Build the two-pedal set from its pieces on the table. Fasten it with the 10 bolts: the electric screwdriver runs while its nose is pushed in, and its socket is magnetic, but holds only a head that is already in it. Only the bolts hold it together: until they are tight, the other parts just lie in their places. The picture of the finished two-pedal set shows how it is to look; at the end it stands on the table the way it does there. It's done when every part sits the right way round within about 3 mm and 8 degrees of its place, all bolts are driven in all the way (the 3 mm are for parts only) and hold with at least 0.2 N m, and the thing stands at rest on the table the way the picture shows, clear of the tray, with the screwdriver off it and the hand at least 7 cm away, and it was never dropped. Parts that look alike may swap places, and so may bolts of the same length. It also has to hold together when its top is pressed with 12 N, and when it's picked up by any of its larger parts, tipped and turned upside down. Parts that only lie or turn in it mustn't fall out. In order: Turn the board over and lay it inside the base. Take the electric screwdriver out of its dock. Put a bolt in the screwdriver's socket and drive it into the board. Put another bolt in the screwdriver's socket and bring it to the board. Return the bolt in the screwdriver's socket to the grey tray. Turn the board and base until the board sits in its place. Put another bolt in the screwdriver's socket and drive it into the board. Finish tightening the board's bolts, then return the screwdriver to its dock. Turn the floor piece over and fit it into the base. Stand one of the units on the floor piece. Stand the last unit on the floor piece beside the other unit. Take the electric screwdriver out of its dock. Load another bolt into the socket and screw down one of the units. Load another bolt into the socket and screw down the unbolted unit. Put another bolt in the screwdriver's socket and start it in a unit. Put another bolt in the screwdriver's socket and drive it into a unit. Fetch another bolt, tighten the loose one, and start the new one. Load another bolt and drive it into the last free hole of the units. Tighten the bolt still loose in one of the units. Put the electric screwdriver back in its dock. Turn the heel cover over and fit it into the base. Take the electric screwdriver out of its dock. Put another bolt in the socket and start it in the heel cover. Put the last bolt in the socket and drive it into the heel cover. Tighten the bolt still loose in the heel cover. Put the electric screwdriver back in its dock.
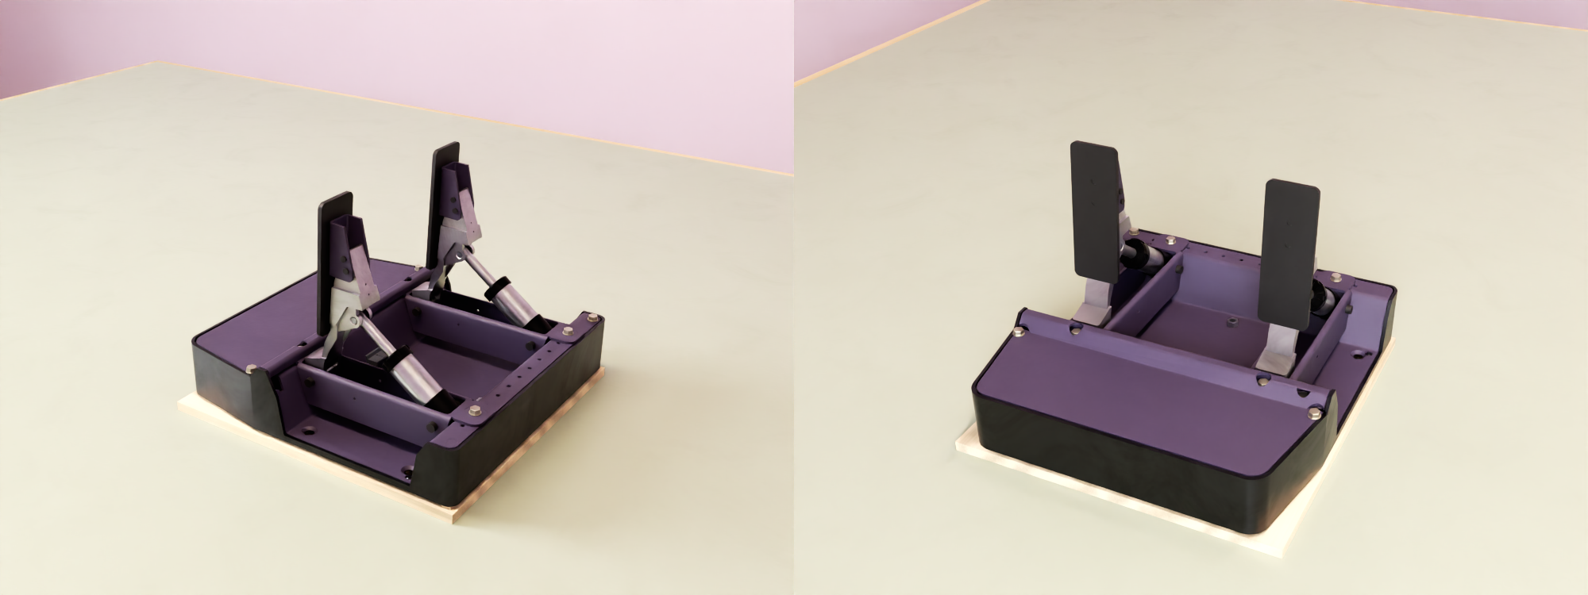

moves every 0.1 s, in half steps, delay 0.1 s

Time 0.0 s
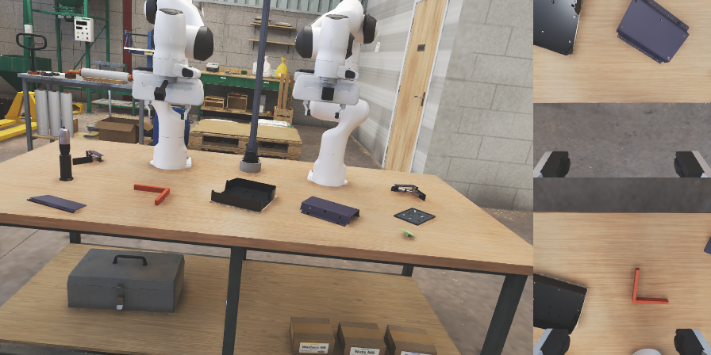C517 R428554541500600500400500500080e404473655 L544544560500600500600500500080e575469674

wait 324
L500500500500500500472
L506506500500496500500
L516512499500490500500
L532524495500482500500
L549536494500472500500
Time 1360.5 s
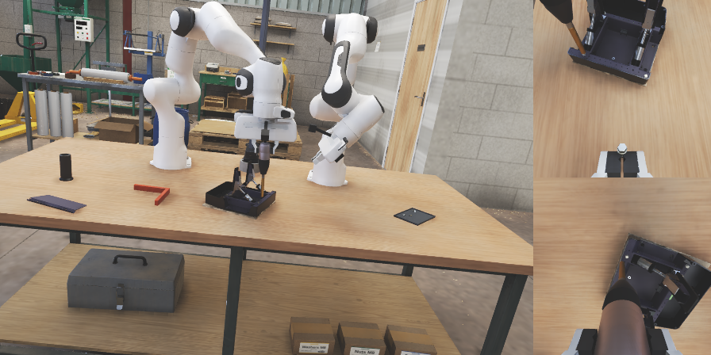C517 R502579565504600500400504502037e427481650 L546587585436577501502500600002e575469673

R520428544498500452500
R525426546499500449500
R532428548499500449500
R534436548499502456500
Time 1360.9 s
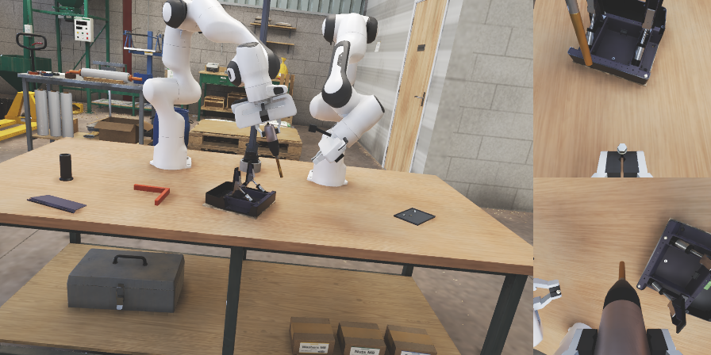C517 R507563575539592498408539501037e418474661 L546587585436577501502500600002e575469672

R532450542500502464500
R526466531502500474500
R520482521500498483500
R510490511
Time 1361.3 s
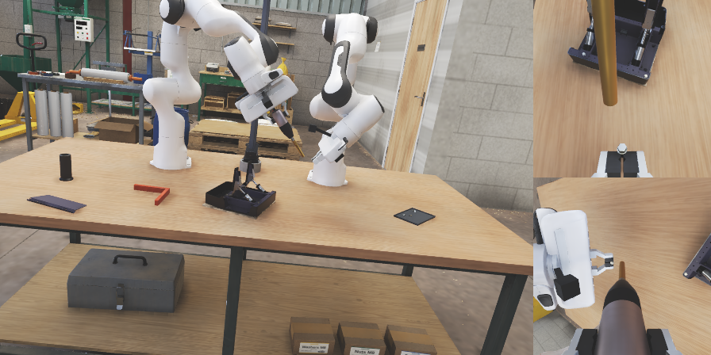C517 R513552583563578498422563502037e413471669 L546587584436577501502500600002e575469672

R504496505
R500498500499500498500
hold
hold
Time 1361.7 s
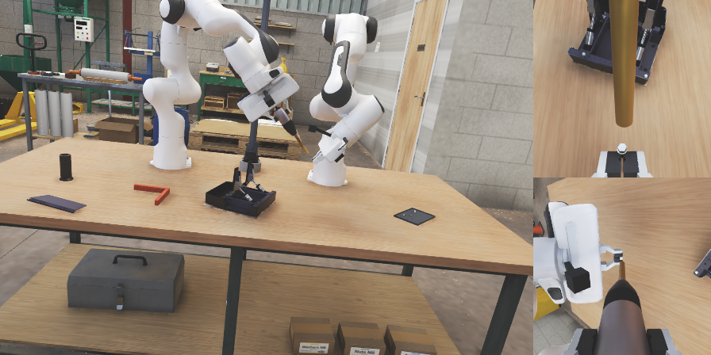C517 R515551585566575498425566501037e413471669 L546587585436577501502500600002e575469673

R500498500
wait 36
R504500499
R508504497
R510508499
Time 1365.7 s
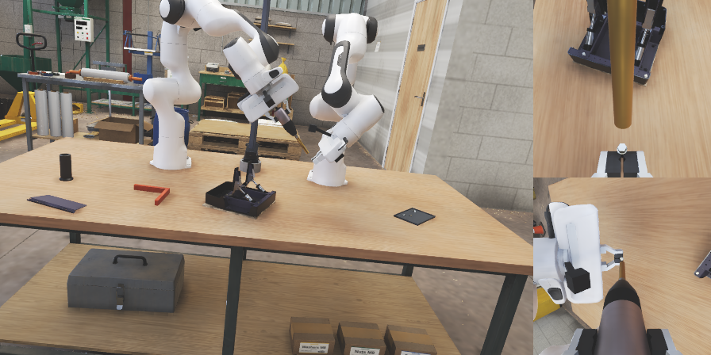C517 R515551585566575498425566501037e413471669 L546587585436577501502500600002e575469673

R511510500
R511508500
R508506499
R504504501 L500498500
